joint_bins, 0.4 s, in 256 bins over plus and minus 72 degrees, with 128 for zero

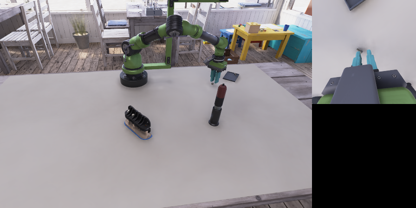R joints -41 57 58 88 -76 75 -32, 113 476 38, 3 3 -100, 84 54 4, 19. Camera 1067 -12 604, -80 11 -60, 13 99 1

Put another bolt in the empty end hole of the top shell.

132 131 132 127 126 133 64 52
